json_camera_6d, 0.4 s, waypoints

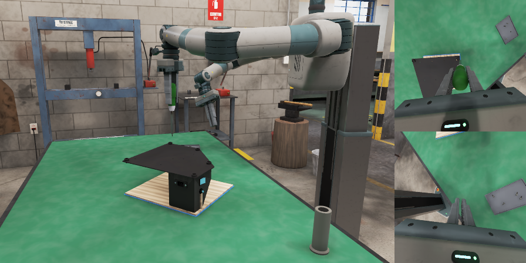R 84 -38 1608, 22 95 -22, -76 31 57, 8. L -104 -126 1273, 0 97 23, 46 -21 86, 36. Base. Camera 486, 0 -97 -24
{"right": {"position": [0.084, -0.038, 1.608], "rotation": [-0.608, -0.047, -0.793, -0.763, 0.310, 0.567], "gripper": 0.008}, "left": {"position": [-0.104, -0.126, 1.273], "rotation": [-0.889, -0.108, 0.445, 0.458, -0.207, 0.865], "gripper": 0.036}, "base": [0.000, 0.000, 0.000]}

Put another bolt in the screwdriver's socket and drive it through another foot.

{"right": {"position": [0.043, -0.011, 1.643], "rotation": [-0.767, 0.085, -0.636, -0.631, 0.080, 0.771], "gripper": 0.009}, "left": {"position": [-0.121, -0.113, 1.275], "rotation": [-0.877, -0.112, 0.467, 0.481, -0.203, 0.853], "gripper": 0.026}, "base": [0.000, 0.000, 0.000]}
